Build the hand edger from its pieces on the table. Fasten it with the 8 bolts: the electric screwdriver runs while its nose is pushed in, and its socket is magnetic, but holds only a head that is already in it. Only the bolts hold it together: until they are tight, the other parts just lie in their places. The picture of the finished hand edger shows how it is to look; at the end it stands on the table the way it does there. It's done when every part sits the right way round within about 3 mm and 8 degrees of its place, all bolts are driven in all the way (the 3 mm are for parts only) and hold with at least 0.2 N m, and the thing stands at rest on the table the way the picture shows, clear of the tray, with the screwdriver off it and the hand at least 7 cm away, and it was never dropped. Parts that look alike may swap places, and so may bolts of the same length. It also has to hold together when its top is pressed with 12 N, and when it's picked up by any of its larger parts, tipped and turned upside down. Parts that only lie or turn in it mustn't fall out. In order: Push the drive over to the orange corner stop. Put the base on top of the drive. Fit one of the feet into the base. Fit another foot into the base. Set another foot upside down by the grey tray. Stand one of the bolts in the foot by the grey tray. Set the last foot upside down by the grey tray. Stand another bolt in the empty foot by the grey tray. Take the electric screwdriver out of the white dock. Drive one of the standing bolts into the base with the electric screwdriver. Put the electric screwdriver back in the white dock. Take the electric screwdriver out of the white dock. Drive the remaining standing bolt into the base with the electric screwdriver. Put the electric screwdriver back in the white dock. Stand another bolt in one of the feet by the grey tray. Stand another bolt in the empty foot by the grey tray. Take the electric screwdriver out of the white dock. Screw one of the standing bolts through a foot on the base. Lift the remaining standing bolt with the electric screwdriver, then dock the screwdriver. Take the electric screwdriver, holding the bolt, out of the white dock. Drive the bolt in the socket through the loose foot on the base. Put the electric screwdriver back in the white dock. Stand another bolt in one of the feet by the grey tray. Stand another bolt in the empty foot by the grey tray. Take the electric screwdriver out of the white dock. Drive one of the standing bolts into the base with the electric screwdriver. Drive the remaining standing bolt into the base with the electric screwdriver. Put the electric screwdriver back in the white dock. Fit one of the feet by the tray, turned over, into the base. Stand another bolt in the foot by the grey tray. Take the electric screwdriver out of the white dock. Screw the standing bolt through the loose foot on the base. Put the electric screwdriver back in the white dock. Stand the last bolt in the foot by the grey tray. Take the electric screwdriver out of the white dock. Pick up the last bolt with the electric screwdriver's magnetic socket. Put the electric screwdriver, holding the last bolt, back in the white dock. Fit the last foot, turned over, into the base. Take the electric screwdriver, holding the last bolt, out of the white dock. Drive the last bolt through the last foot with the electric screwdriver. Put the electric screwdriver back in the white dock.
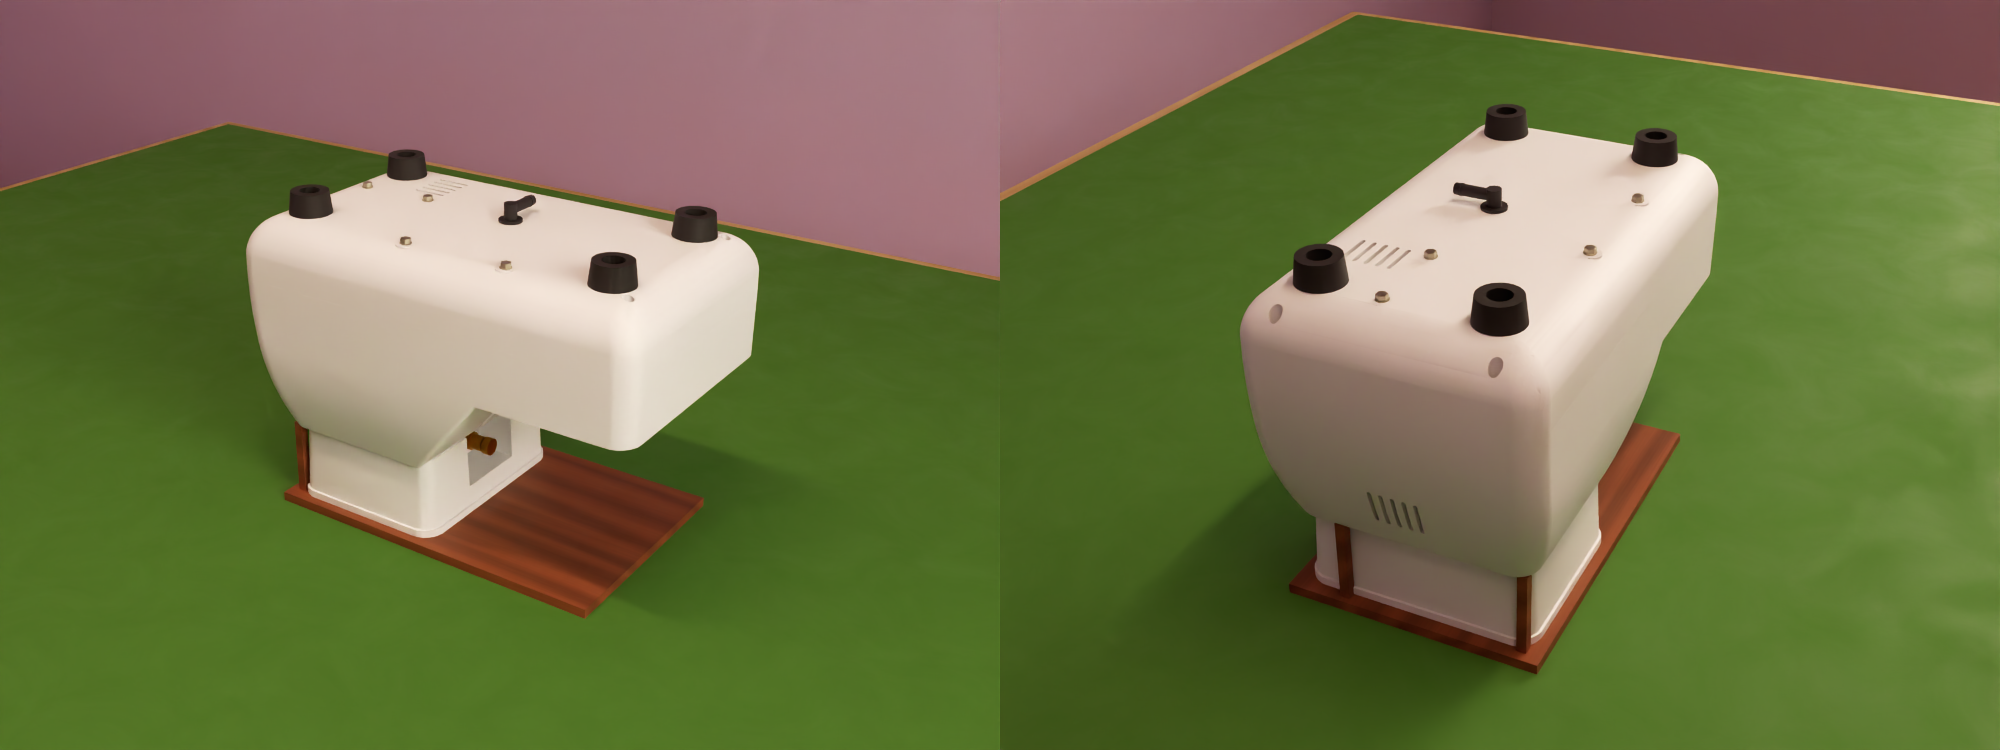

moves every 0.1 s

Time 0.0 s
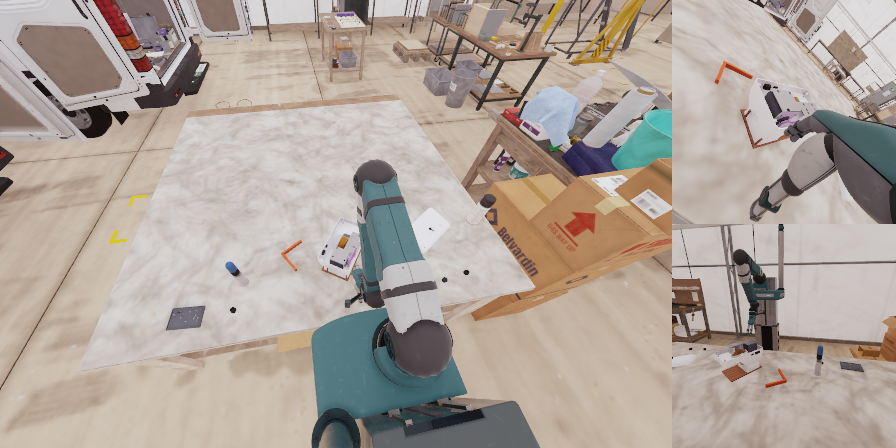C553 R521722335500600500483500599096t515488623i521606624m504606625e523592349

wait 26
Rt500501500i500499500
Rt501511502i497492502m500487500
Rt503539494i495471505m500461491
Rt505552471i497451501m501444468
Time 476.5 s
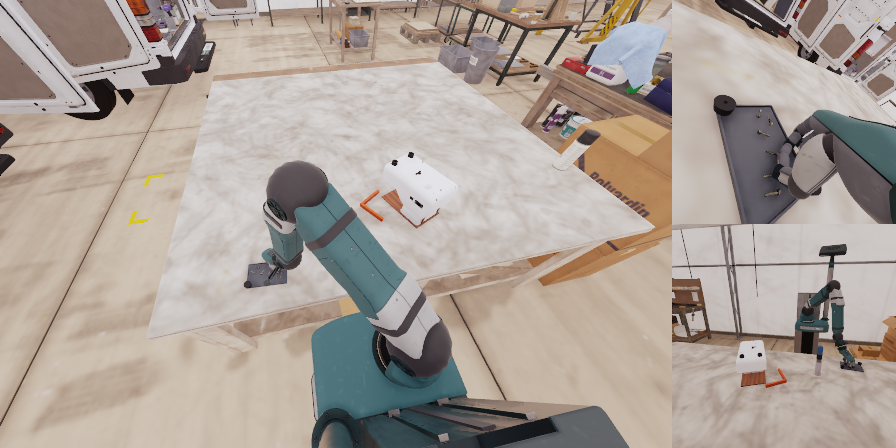C553 R440701345494600494432500573000t518542606i519553607m506545562e485564312

R500490499
R505486505500501500500
R508485508500503500500
R509486509500503500500
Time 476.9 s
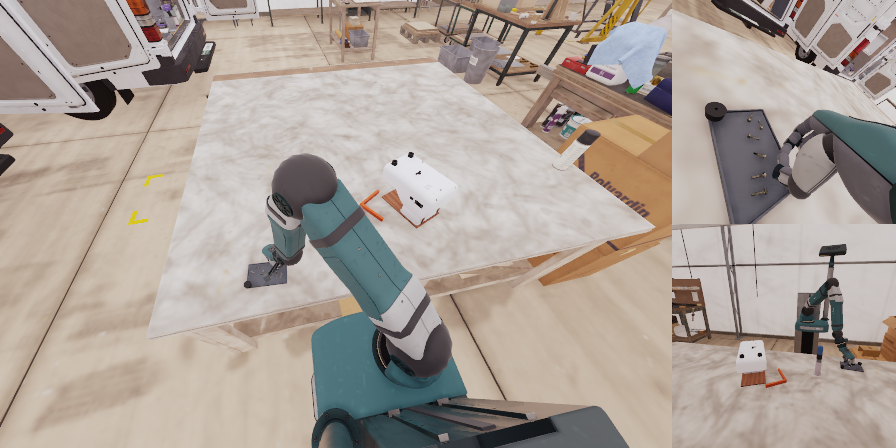C553 R441695346494600494433500574000t518542606i519553607m506545562e488560311

R507490507500502500500
hold
R501499501
hold
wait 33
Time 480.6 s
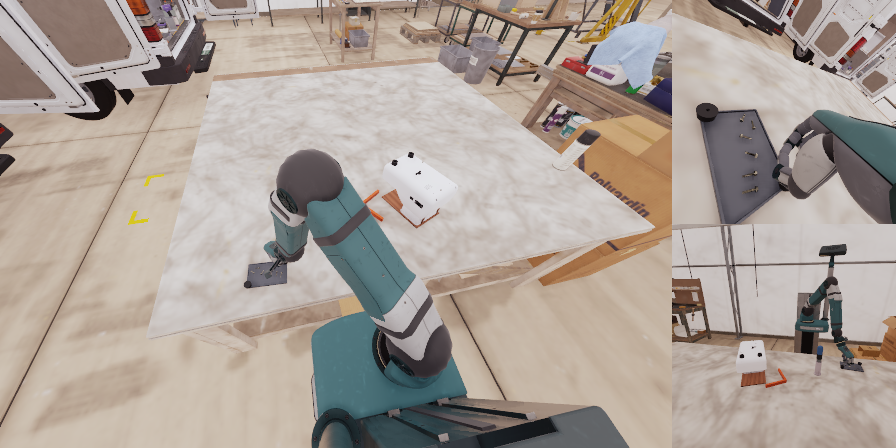C553 R443693348494600494434500575000t518542606i519553607m506545562e491558311

R499501499501499500500t500504497m500500501
R496503496502496499500t500500499i500499500m500499505
R492506492503493499500t500494500i499505500m500497508
R489508489505490499500t500493501i499506501m500499507
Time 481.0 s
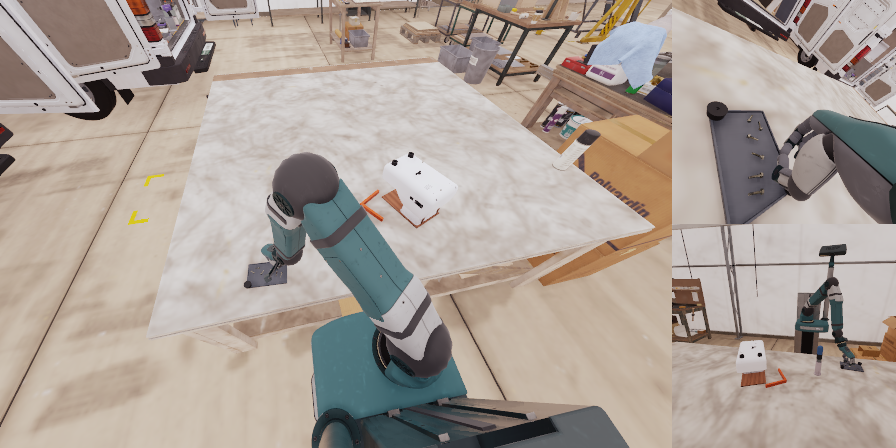C553 R441695346495600498429498570000t518539606i519555607m506543569e489559310

R489509489506490499500t500493501i499507501m500500505
R491509491504492499500m500501504
R493510493503495500500m500500502
R496512496501497500500m500500502
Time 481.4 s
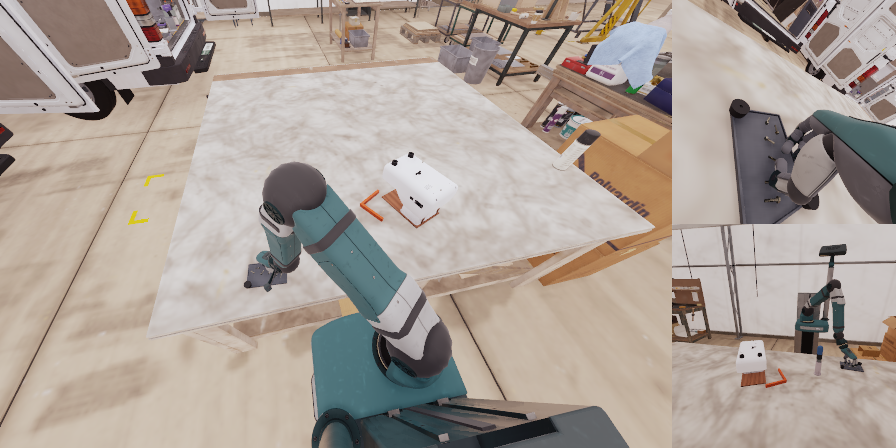C553 R437699343496600503422495562003t518534607i518561608m506543573e485563310

R498509498
R500505499
hold
R500500500
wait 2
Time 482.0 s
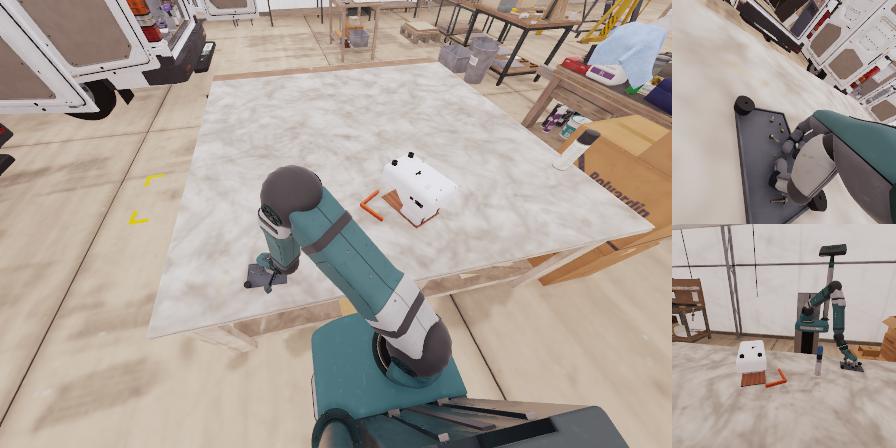C553 R437701342496600503421495562004t518533607i518561608m506543574e483565311

R501500500
R502500499
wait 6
R500501500
hold
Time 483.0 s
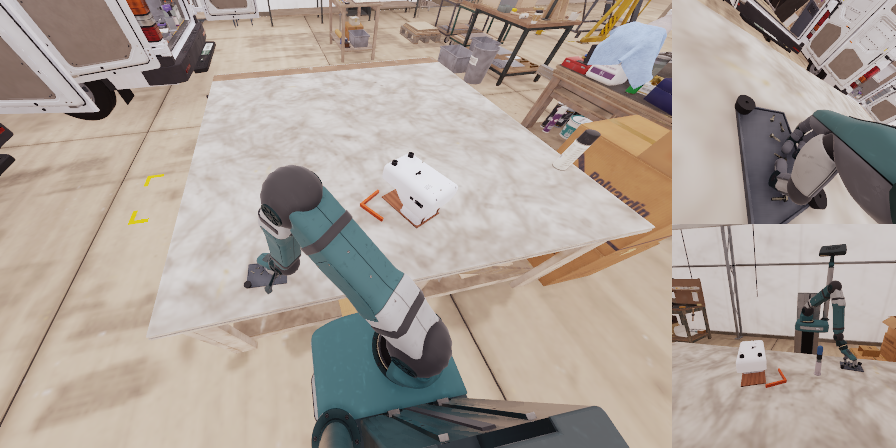C553 R437701342496600503421495562004t518533607i518561608m506543574e483565311

R500501500
hold
hold
hold
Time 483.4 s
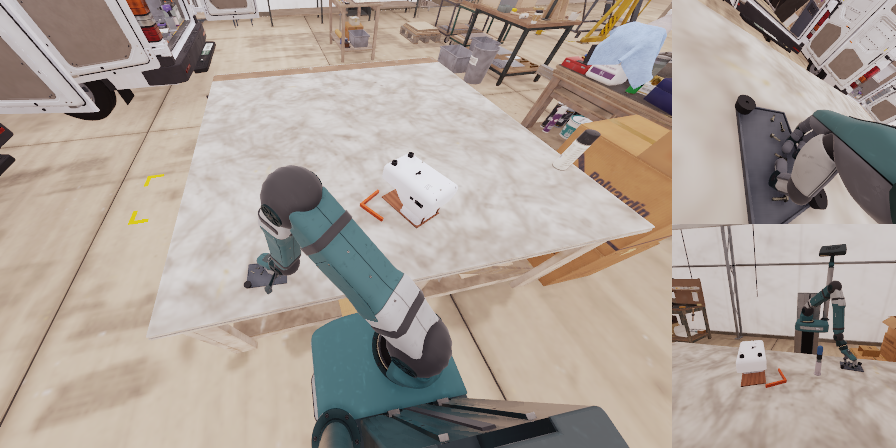C553 R437701342496600503421495562004t517533606i518561608m506543574e483565311

R500502500
Rt500501499i500498499
R500501500t500503498i500496498m500500498
Rt501504498i501496498m500500497
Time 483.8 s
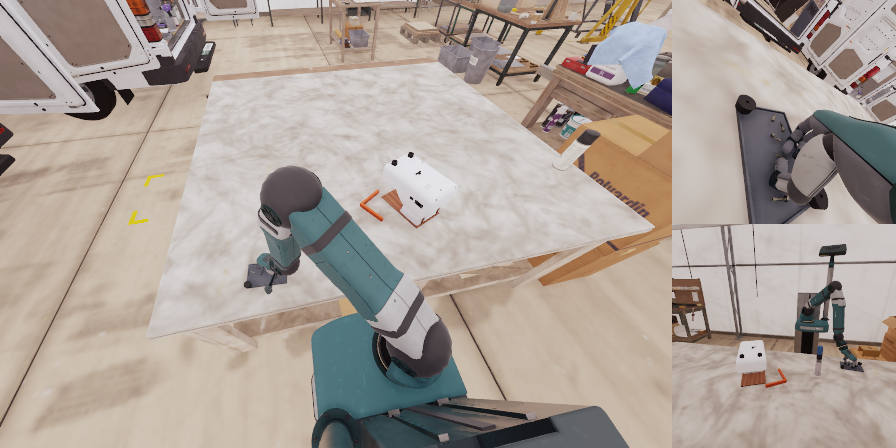C553 R437701342496600503421495562002t517535605i518559607m506543573e483565311

Rm500500497
Rt500502500i500498500m500500497
Rt500502500m500500497
Rm500500497
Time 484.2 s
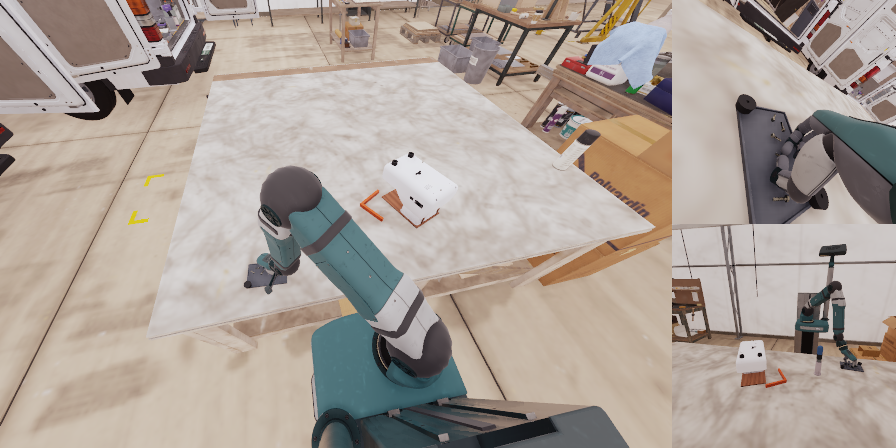C553 R437701342496600503421495562000t518538604i519556606m506543569e483565311

Rt500502500i500498500m500500497
Rt500502500m500500497
Rt500502500i500498499m500500497
Rt500502500i500498500m500500497
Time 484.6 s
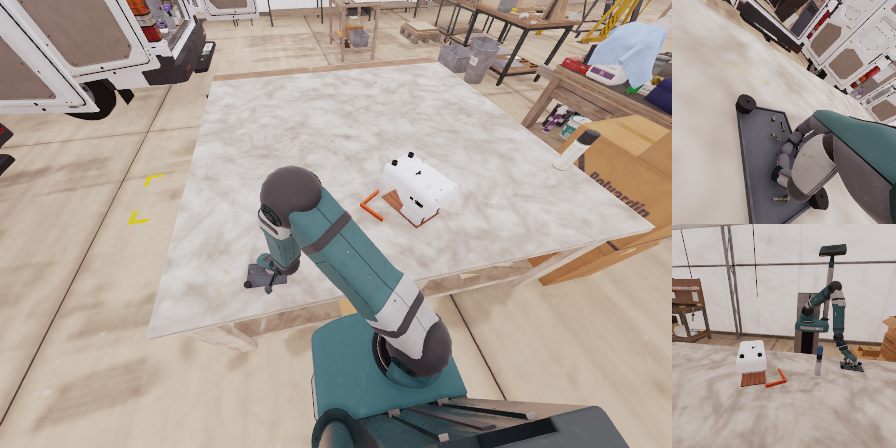C553 R437701342496600503421495562000t518540605i519554606m507543565e483565311

Rt500502500m500501498
R500501500
Rt500502499i500497499m500501499
Ri500498499
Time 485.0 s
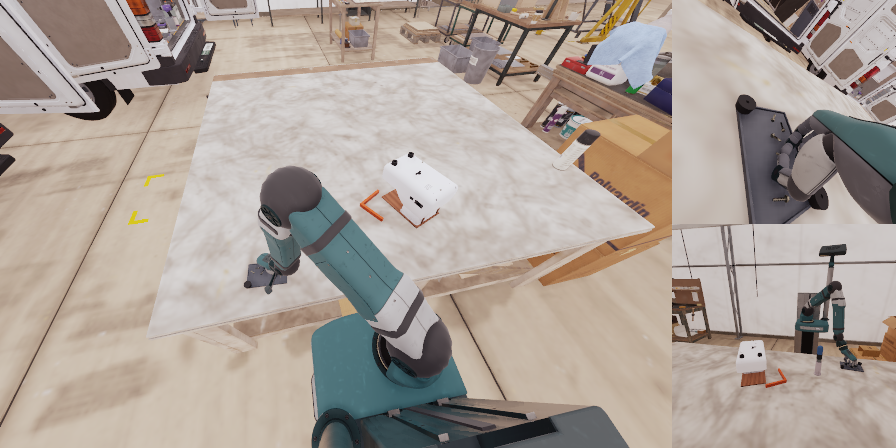C553 R437701342496600503421495562000t518540605i519554607m507544563e483566311

Rm500500501
Rt500502500
Rm500500502
hold
R500501500
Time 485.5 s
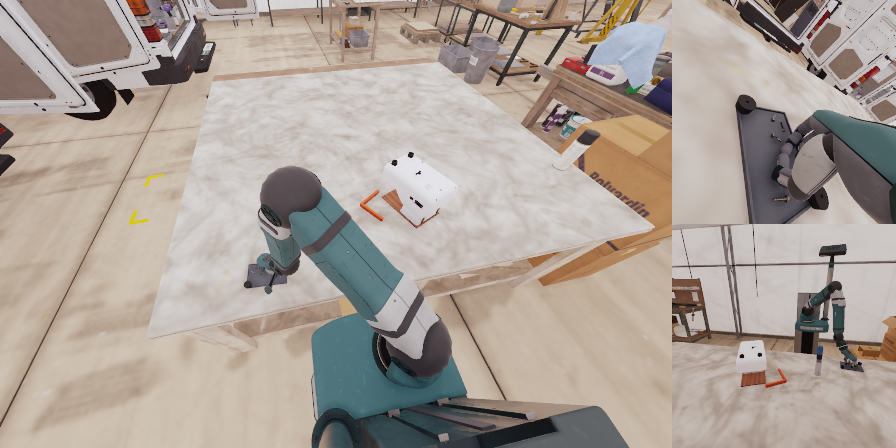C553 R437701342496600503421495562000t518541605i519554607m507545565e483566311

hold
hold
hold
R500498500
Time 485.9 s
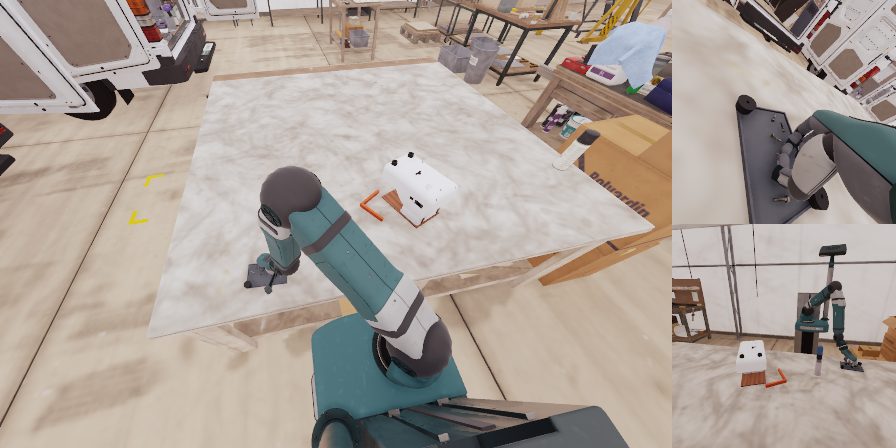C553 R437701342496600503421495562000t518541605i519554607m507545565e483566311

R501496499
R501494499
R500494500
R500496501
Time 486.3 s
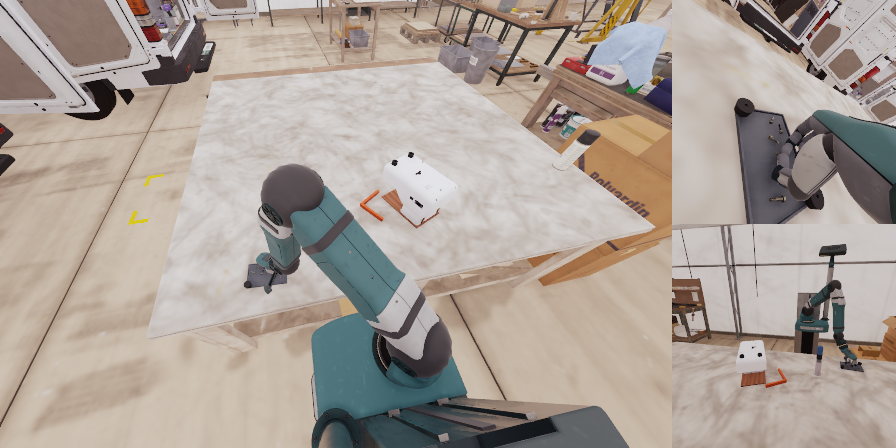C553 R437699342496600503421495562000t518541605i519554607m507545565e484564310

hold
hold
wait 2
R500498499
R498492499500499500500
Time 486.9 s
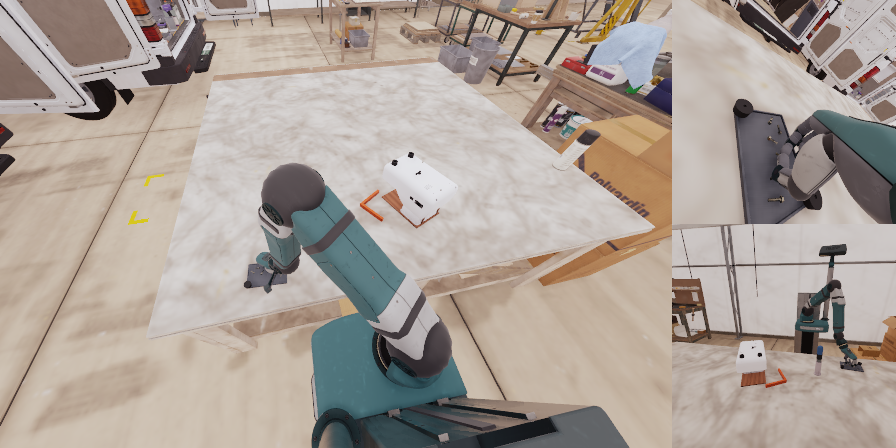C553 R437699342496600503421495562000t518541605i519554607m507545565e484563310

R495487498501497499500
R491489494503492497500
R487494490505489496500
R483495488506487496500
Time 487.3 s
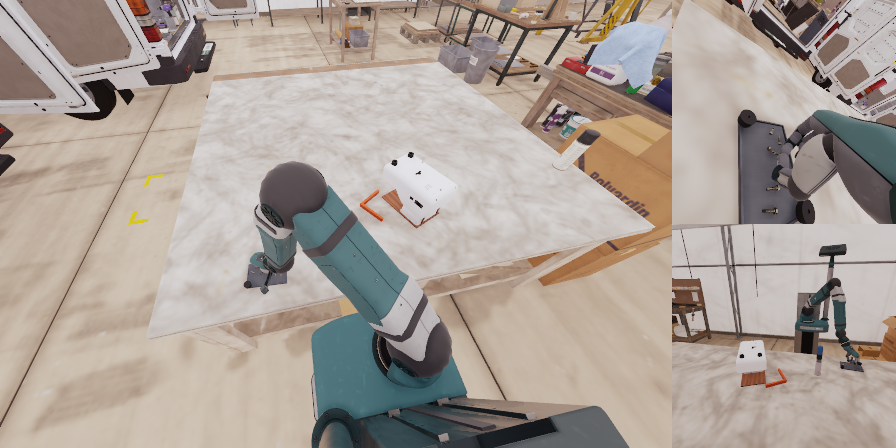C553 R434695340499600507415496553000t518541605i519554607m507545565e485560306

R482494487506486496500
R481494487506485496500
R480495487506485496500
R482496487506486496500
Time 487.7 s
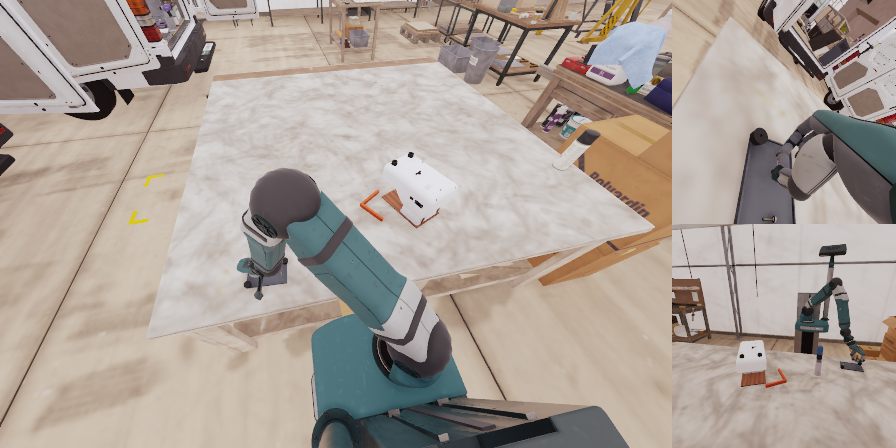C553 R426692335503599517406498533000t518541605i519554607m507545565e482560302

R484496487505488497500
R488498489504491498500
R492499493502494498500
R496500496501497499500
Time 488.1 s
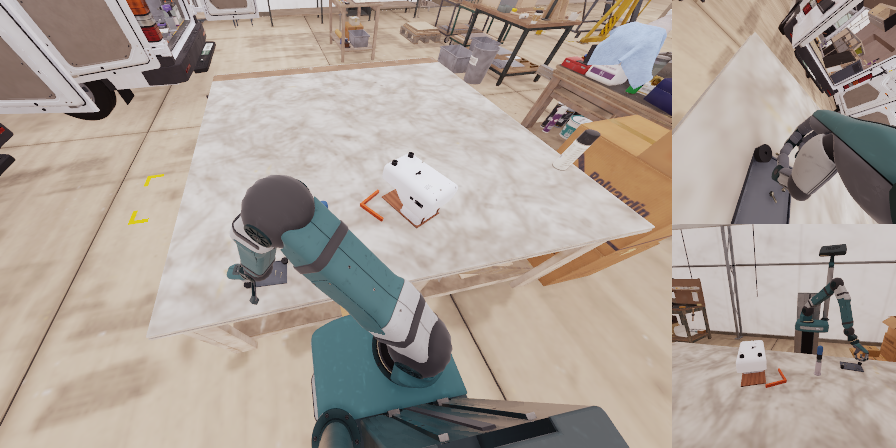C553 R421691331505597523402500519000t518541605i519554607m507545565e481560299

hold
hold
hold
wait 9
R500500500501499500500
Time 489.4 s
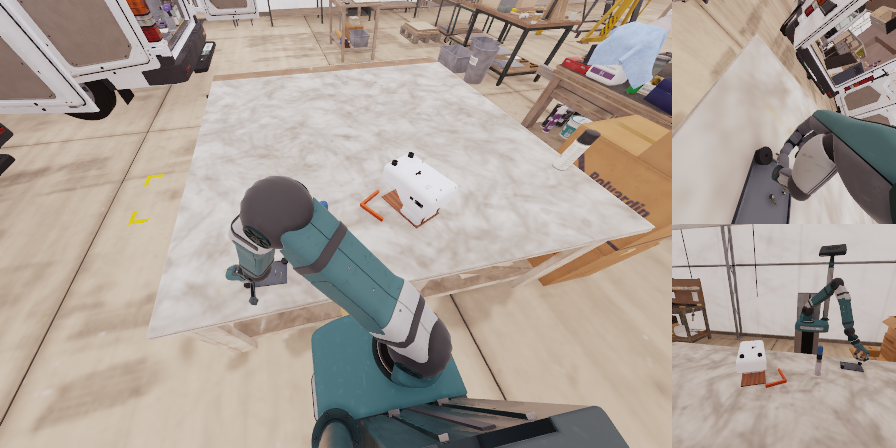C553 R420691330505597524402500518000t518541605i519554607m507545565e480560299

R500500500504496500500
R500501499507493500500
R500501499510490501500
R500501499512488501500
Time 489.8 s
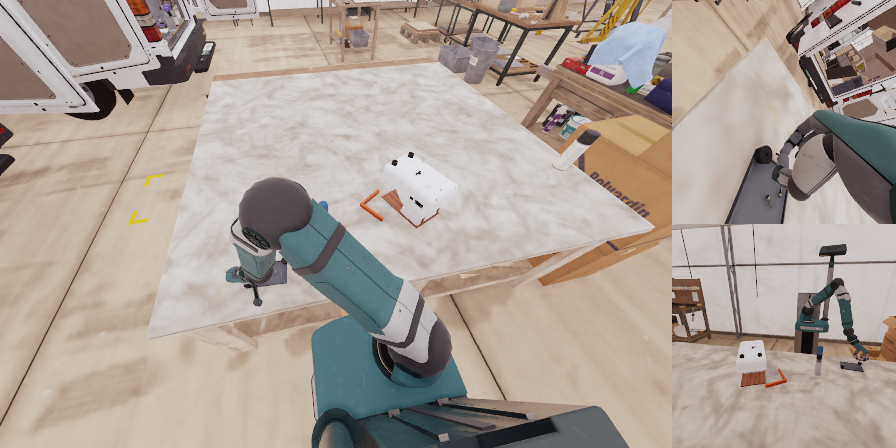C553 R420691331501594533400498508000t518541605i519554607m507545565e480560298

R500501498513487501500
R499501498513487501500
R499502498513488500500t500502499
R499502498513488500500t501503499i501497499
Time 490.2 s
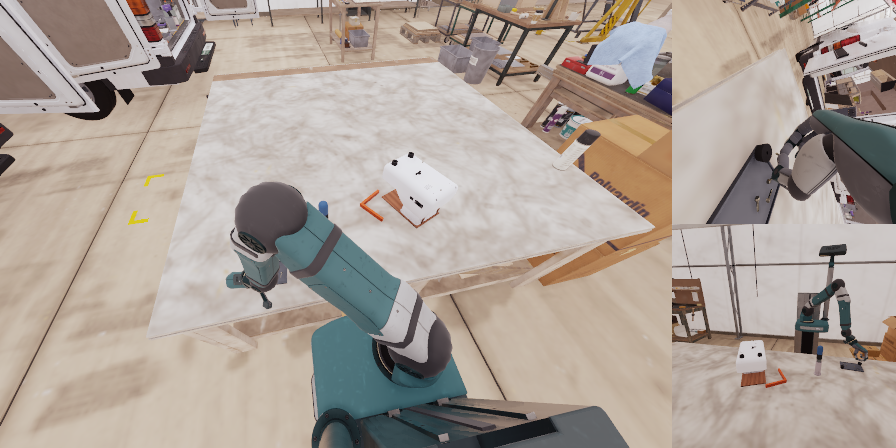C553 R419692331492586550401498488000t518541605i519554607m507545565e478562298

R499502498514488501500t501503498m500500499
R500501498515488501500
R500502498515489501500m500500498
R500502499515490501500
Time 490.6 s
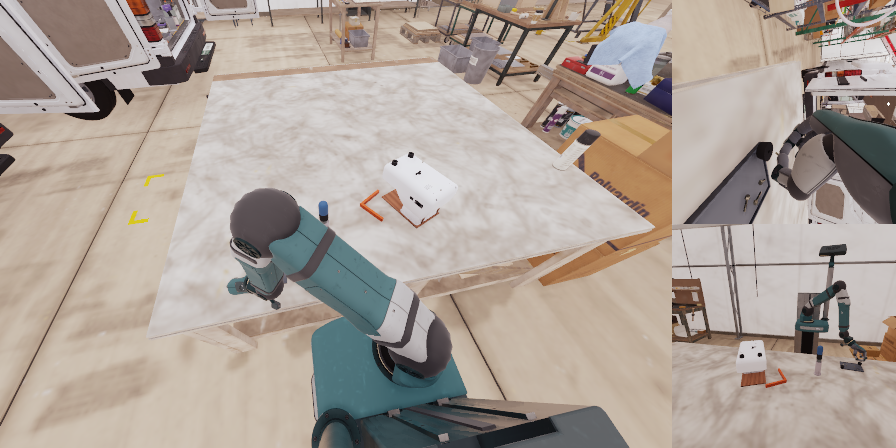C553 R419692330481574565404501471000t518541606i520553607m507545564e475565298

R500502498515490503500
R501502497515491504500
R501502497515492504500
R501503498516493505500
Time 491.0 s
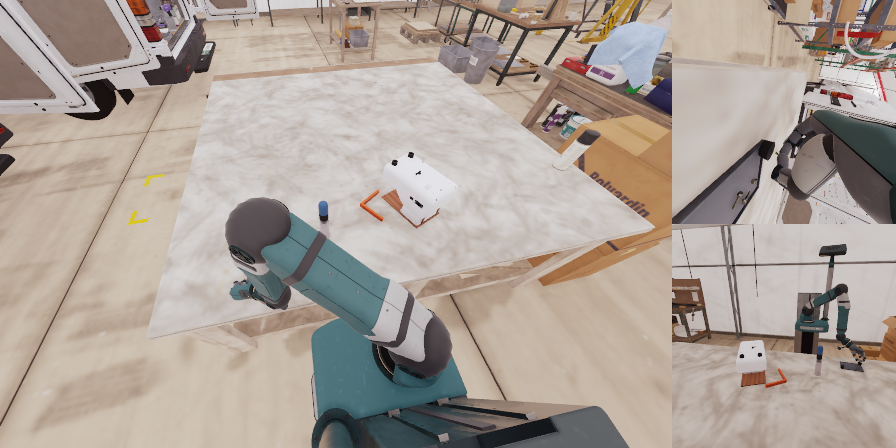C553 R418692330469556576409505459000t518541606i520553607m507545563e471570298

R501503498516493505500
R501503499514495504500
R501502499510496503500
R501501499506498502500
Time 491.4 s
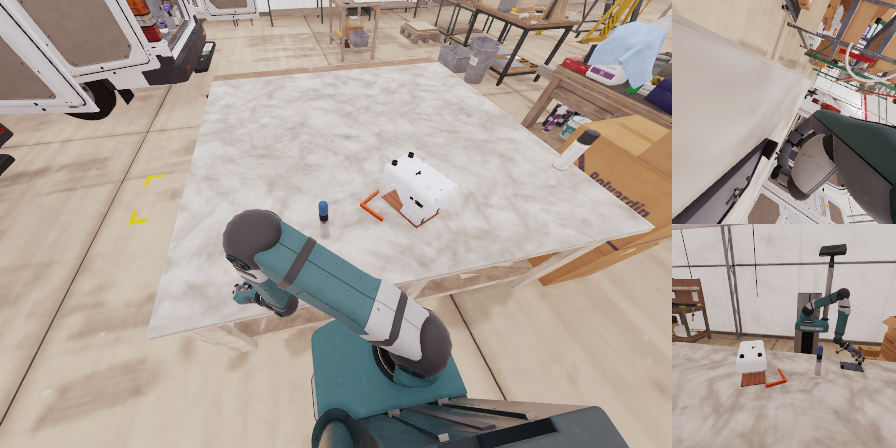C553 R418692329459538583412509453000t518541606i520553607m507545563e467578299

hold
hold
hold
Rt500504498
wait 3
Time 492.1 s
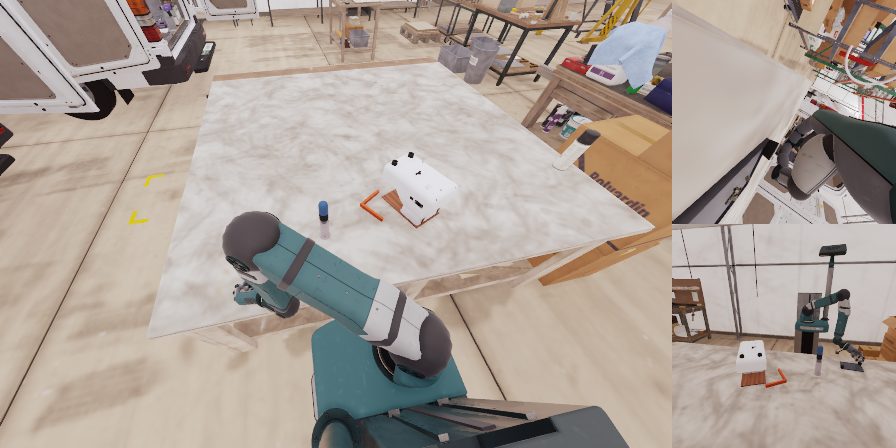C553 R418692329458536583413509452000t518541606i520553607m507545563e467579299

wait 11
R500501500
R500502500
R500502500
hold
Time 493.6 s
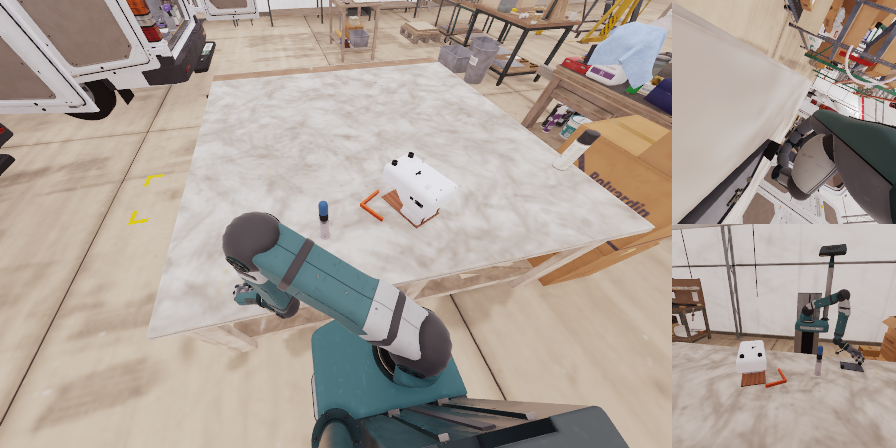C553 R418693329458536583413509452000t518541606i520553607m507545563e467579299

hold
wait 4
R500502500
R500503500
hold
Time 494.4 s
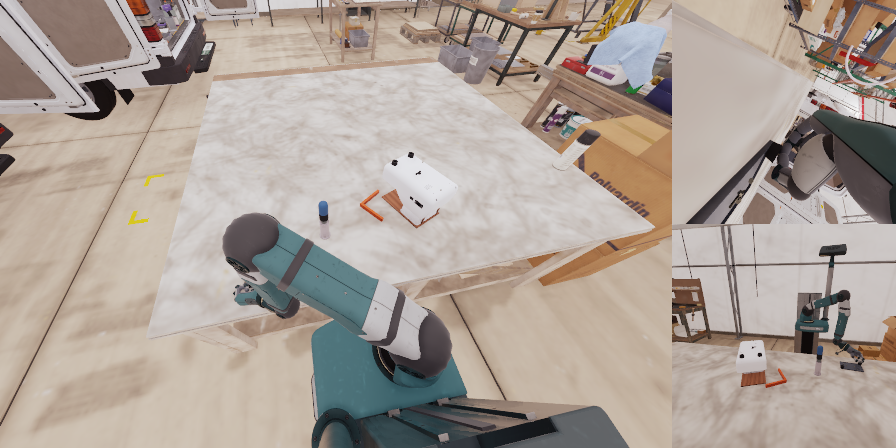C553 R418694329458536583413509452000t518541606i520553607m507545563e466580300

hold
hold
hold
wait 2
Rt501502499i500498499
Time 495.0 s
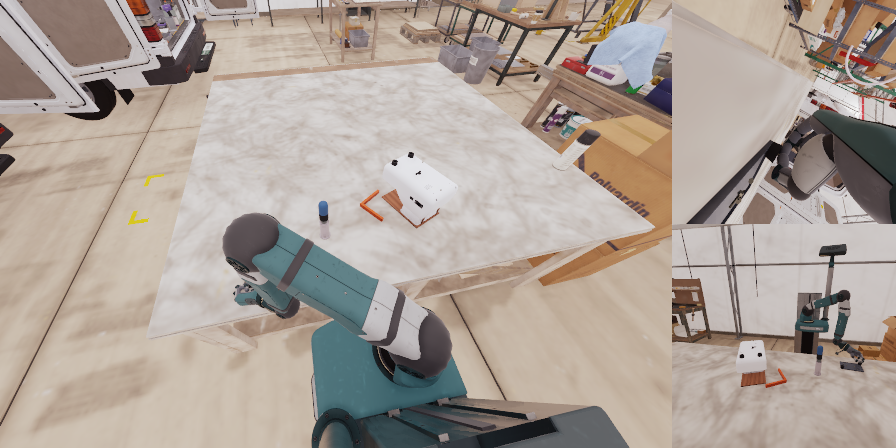C553 R418694329458536583413509452000t518541606i520553607m507545563e466580300

Rt500501500i500499500
Rt500498500i500502500
Rt500496500i500504500
Rt500493500i500508500m500500501
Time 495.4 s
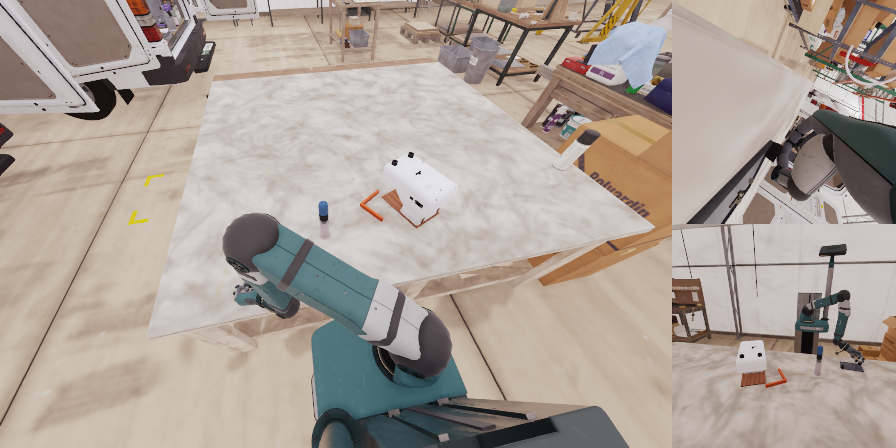C553 R418694329458536583413509452000t518539606i520555607m507545563e466580300

Rt500492501i499509500m500499505
Ri498508500m500498507
Rt499497500m500499507
R501498500i499500501m500500506
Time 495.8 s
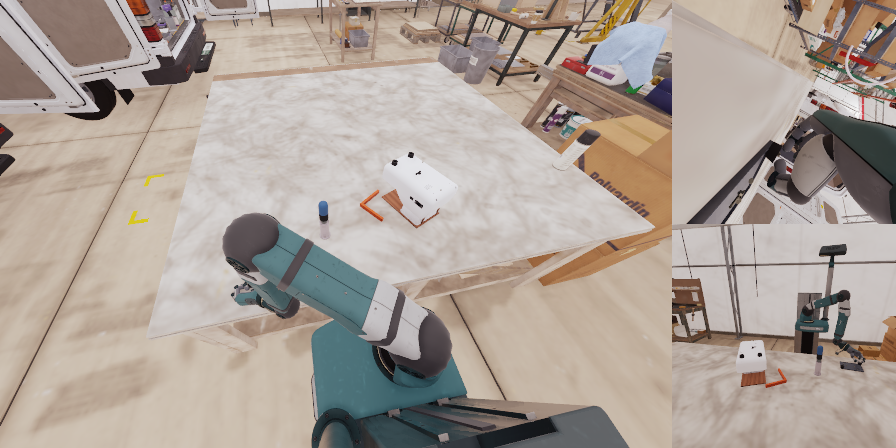C553 R418694329458536583413509452007t518532606i518565607m507543570e466580300

R502493499
R502489499498501500500i500498500m500501503
R502491500494502499500
R501494501490504499500i500499500
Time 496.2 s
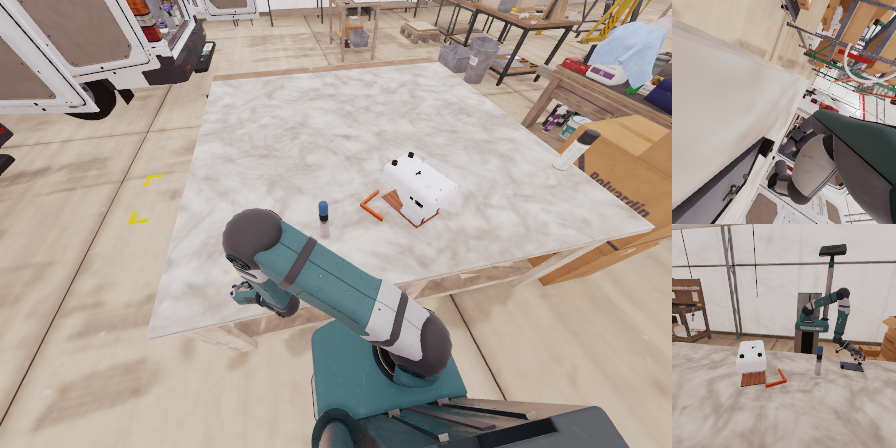C553 R419691329460540582412508453007t517531606i518563608m507544574e468576299

R500496502487506499500i500499500
R500497502485507498500
R500497502484508498500
R499497502484508498500i500499500
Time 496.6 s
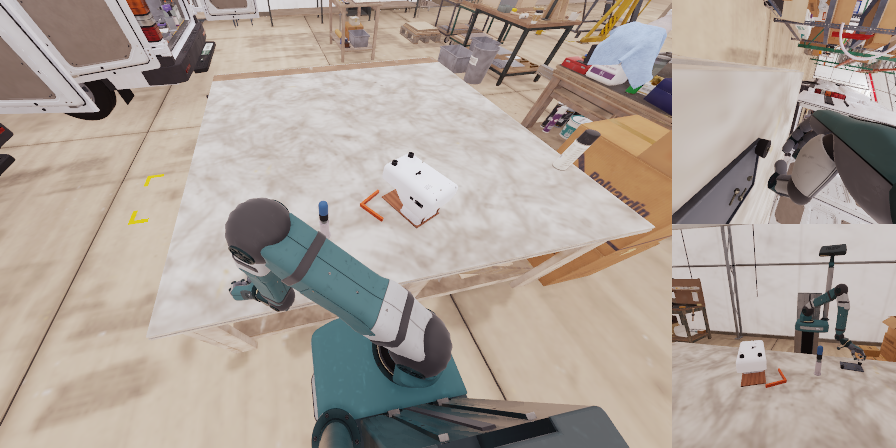C553 R419690329467555577408501460007t517532606i518563608m507544574e472569298

R499498502485508498500t500501501
R499499501485509498500t500501500
R500498501485509498500t500501500
R500498502485510498500
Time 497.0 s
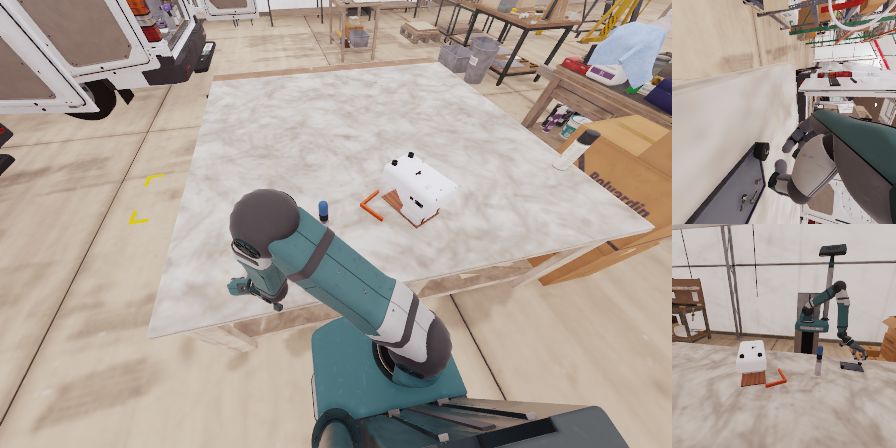C553 R419690330478572566404496473006t517532606i518562608m507544574e476564298

R500498502485510498500
R500499502486510498500i500499500
R500498502486511498500
R500498502486511498500
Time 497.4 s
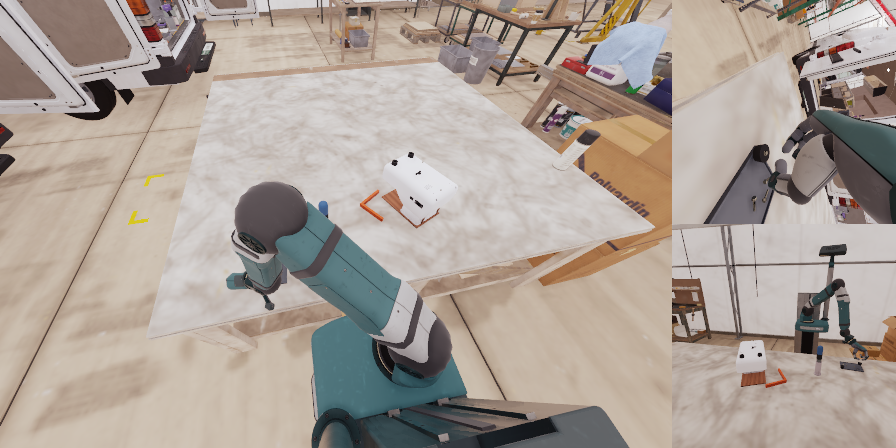C553 R420690330489585551401494489005t517533606i518562608m507544574e479561298

R500498502487511498500
R500498502487512498500
R500498503488512498500
R500499502490510498500
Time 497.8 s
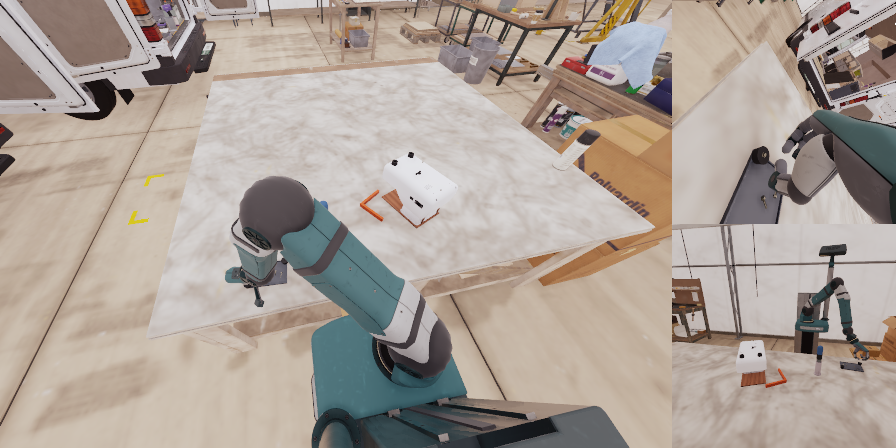C553 R420690330501595532400497510005t517533606i518561608m507544574e481559298

R500499502493508498500
R501500501495505499500
hold
hold
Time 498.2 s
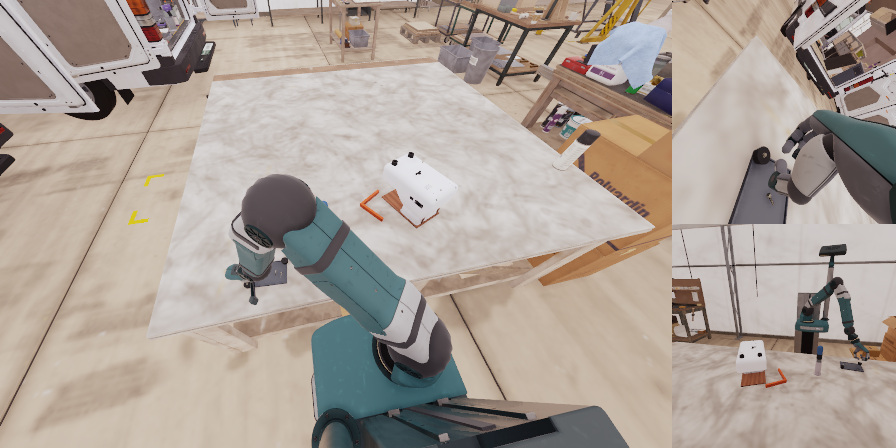C553 R421690330504597524402500518005t517533606i518561608m507544574e481559298

R500499500500500500500
hold
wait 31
Rt500501500i500499500
R503500502499502500500i500498499
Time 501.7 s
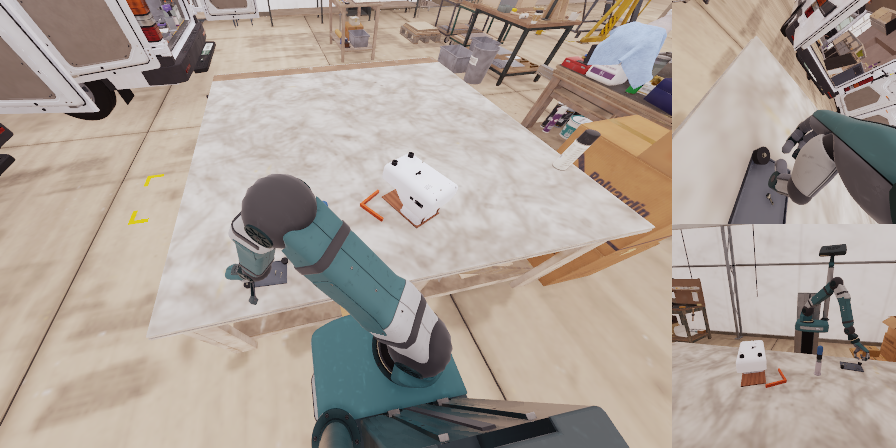C553 R421689330504597524402500518005t517533606i518561608m507544574e481558298

R507501504497505501500t501504499i501496498m500500497
R513501506495509502500t501505498i501495498
R518500508494512503500m500500497
R521500510493514503500i500497499m500500497
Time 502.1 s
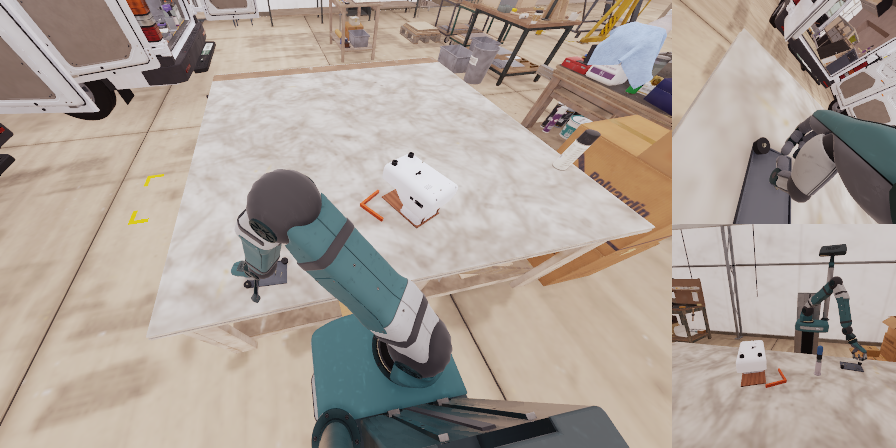C553 R426690333504598517405499530000t518537605i519556606m507544571e483557300

R522501510493515503500t500502500m500500497
R522501511493515504500i500498500m500500497
R522501511493515504500t500502500i500498500m500500497
R521500512493515504500t500502499i500498500m500500497
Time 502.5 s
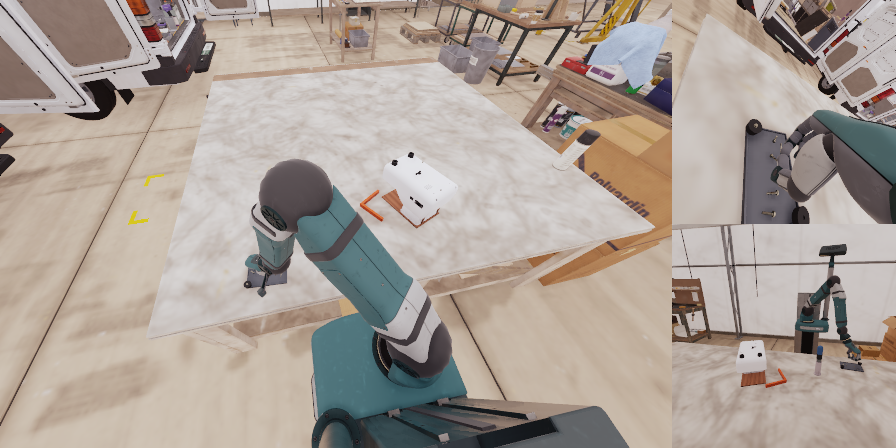C553 R435690336501600506414498551000t518539605i519554606m507544567e487556303

R521499512494515504500t500503500i500498500m500500497
R520500512494515503500t500503500i500498500m500500497
R519501512494514503500i500498500
R515501510496511503500t500503499i500497499m500501498
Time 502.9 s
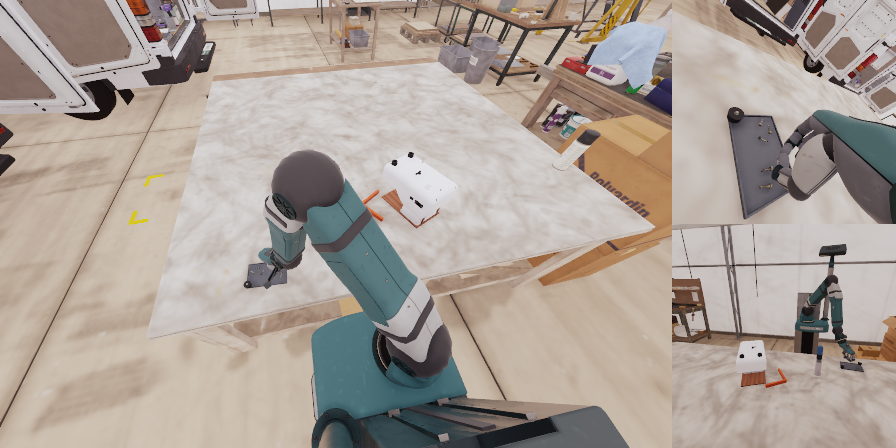C553 R443690341496600497428499569000t518541605i519553607m507544564e491555306

R511501507497508502500t500503498i501496498
R507501504t500504498
hold
R501500501500500500500
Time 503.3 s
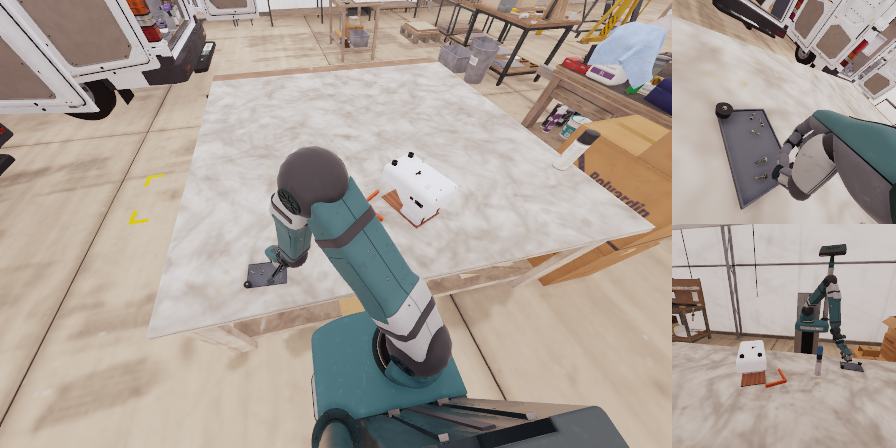C553 R446691342494600494433500574000t518541605i520552606m507545563e492555308

hold
hold
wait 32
R499501500501498499500
R498503499503494498500
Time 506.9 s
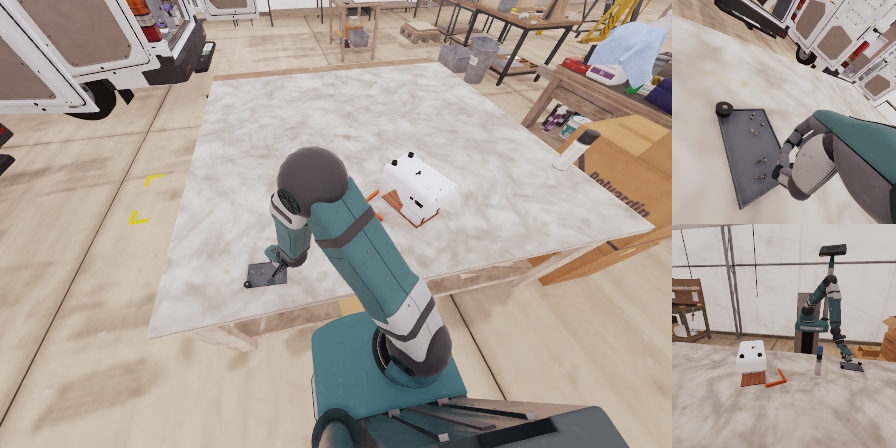C553 R445691342495600495431500572000t518541605i520552606m507545563e492555308

R497505498505490496500
R496507497507487495500
R495509496508485494500
R494509495508484494500
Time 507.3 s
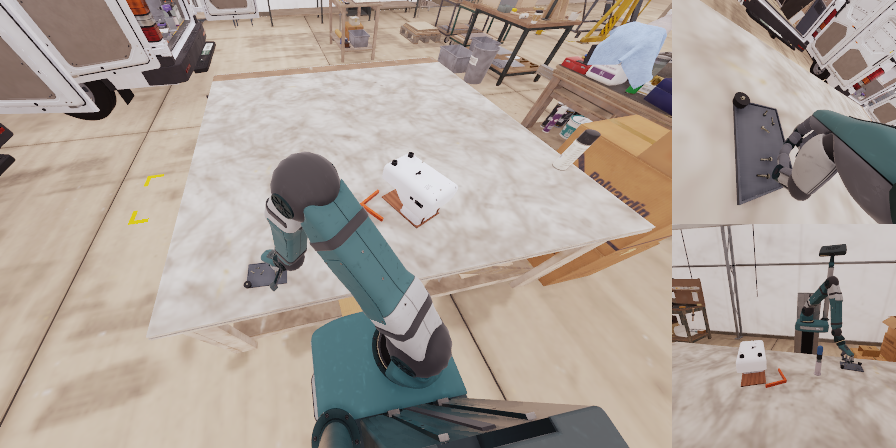C553 R444694341503600506418499557000t518541605i520552606m507545563e489557308

R494509495508485495500
R495508495508485495500
R496507496507488496500
R497507497505491497500
